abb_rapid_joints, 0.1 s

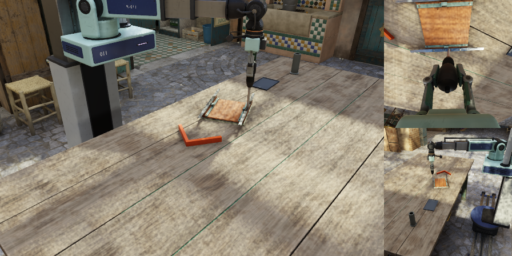R joints -24 91 99 99 -1 -91 0, 650 267 192, 0 0 -100, -41 91 -1, 37. Torso joints 680. Base. Camera 1292 -750 610, -60 63 -50, 73 68 0
MoveAbsJ [-24.3,90.8,99.1,99.1,-0.7,-90.7,0.3], vmax, fine, tool0;
g_MoveTo 37.1;
Set_torso [680.0];
Set_base [0.0,0.0,0.0];

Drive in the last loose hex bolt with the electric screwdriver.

MoveAbsJ [-25.3,90.7,99.1,99.1,-2.3,-90.5,1.3], vmax, fine, tool0;
g_MoveTo 0.0;
Set_base [0.0,-0.1,0.0];
